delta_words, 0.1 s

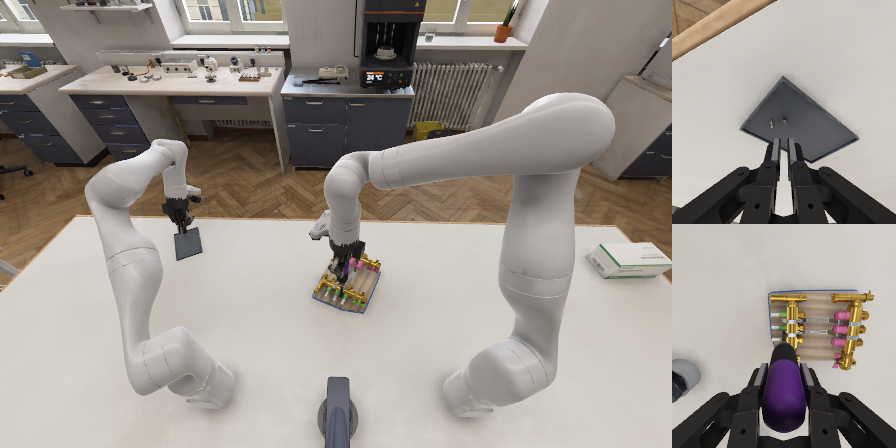R 19 620 411, -1 100 0, 44 0 90, 35. L -617 767 688, -15 93 -33, 91 0 -40, 8. Camera 826, 0 73 68, 100 0 0

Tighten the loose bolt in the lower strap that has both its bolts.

R right 1 up 16 away 2 tipaway 0 close 35 L right 0 open 1
